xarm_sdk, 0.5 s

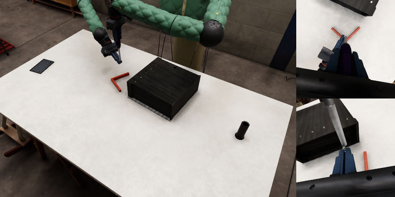R 659 -134 923, 23 83 -50, 96 -27 0, 2. L 665 -122 1092, 0 0 -100, 100 6 0, 27. Base. Camera 1524 628 1758, -59 -38 -71, -54 84 0
right.set_servo_cartesian([659.5, -134.5, 922.9, -180.0, -59.9, 74.3])
right.set_gripper_position(14)
left.set_servo_cartesian([665.5, -122.0, 1092.0, 179.9, 0.0, 93.6])
left.set_gripper_position(211)
base.move(0.0, 0.0, 0.0)

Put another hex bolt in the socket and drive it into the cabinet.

right.set_servo_cartesian([659.4, -134.4, 923.0, -180.0, -59.9, 74.3])
right.set_gripper_position(0)
left.set_servo_cartesian([662.1, -121.8, 1084.8, 180.0, 0.0, 93.6])
left.set_gripper_position(135)
